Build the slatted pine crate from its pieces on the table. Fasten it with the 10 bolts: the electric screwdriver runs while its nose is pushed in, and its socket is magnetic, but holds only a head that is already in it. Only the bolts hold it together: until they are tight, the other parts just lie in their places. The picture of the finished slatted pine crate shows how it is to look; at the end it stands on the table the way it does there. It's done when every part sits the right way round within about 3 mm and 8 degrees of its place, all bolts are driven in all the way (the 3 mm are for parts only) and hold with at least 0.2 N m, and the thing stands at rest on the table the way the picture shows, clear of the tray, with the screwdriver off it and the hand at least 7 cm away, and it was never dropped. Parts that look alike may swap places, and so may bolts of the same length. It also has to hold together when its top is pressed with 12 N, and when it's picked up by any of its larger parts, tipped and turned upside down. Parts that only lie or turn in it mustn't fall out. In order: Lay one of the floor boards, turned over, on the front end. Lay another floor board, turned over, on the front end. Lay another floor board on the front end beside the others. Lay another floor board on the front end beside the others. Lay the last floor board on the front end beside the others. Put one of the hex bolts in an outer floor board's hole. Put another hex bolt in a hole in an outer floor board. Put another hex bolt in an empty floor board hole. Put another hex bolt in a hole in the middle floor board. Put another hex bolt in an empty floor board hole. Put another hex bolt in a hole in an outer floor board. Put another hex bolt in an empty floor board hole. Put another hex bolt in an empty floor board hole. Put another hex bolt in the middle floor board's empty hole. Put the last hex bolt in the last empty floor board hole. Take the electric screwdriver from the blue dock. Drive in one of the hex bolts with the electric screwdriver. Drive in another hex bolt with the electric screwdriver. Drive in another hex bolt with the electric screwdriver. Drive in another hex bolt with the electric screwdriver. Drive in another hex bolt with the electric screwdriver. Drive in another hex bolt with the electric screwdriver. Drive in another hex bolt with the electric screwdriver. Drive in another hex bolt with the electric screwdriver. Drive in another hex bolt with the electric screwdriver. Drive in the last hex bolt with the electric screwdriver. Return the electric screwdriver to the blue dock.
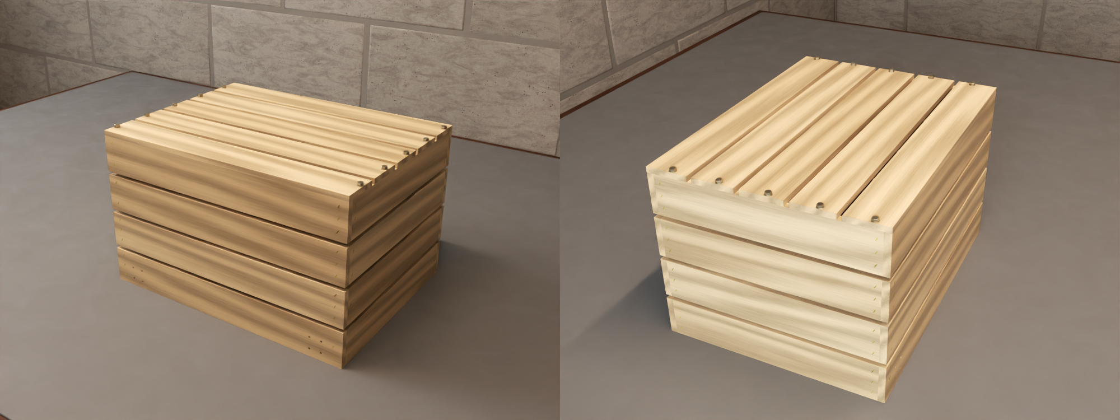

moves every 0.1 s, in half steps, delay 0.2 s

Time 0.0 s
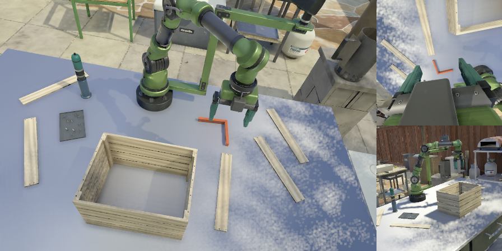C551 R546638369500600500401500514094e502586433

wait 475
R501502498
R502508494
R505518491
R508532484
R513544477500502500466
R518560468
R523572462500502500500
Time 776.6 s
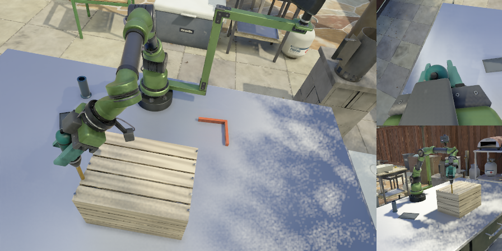C551 R438630326434571476466500594039e477591418

hold
hold
hold
hold
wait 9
R500506500
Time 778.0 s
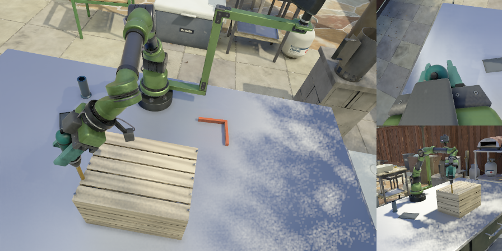C551 R438630326434571476466500594039e477591418

R501498498
R501488498
R500482500
R500472500
R498470499
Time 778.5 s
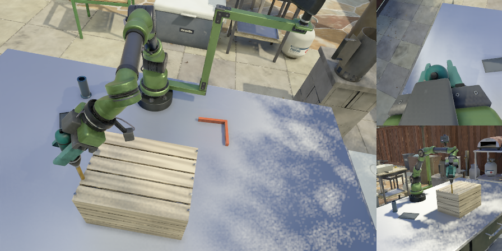C551 R438629326434571477466499594039e477592418

R500484489500496500500
R498490476500490500500
R498496459500480500500
R494496447497474501500
R495500451497476501500
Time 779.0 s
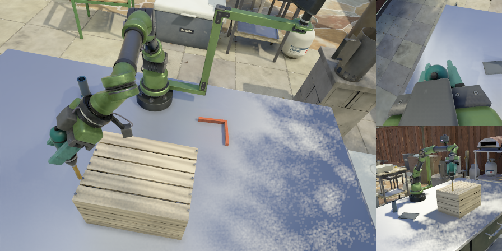C551 R438624323435571473461499592039e477593416

R496502464500484500500
R498500482500490500500
R500500494
hold
hold
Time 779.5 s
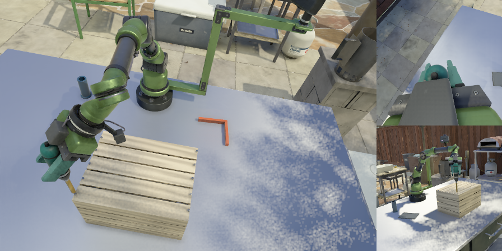C551 R437625313440571463447500585039e475596411

hold
hold
hold
hold
hold
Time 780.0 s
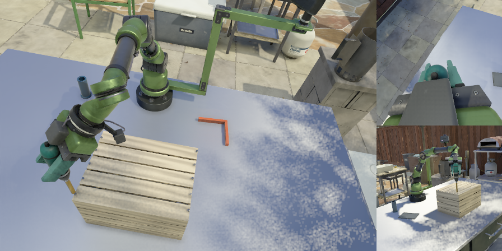C551 R437625313440571463447500585039e475596412

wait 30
R501504503e493500502
R503508503
R501510503
R502508501
R500508500
R500508500
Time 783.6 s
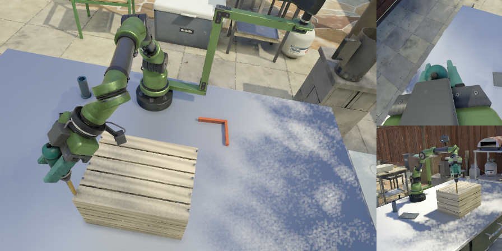C551 R437627314440571463447500585039e474596412

R500508500
R500510500
R500512500
R500514500
R500514500
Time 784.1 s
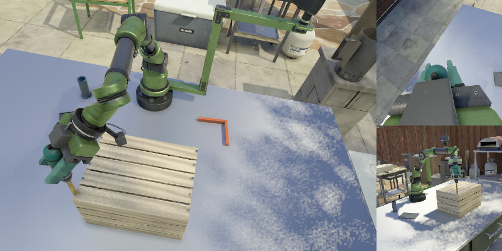C551 R437628314440571462447500585039e474596413

hold
R500510500
hold
hold
R501510498
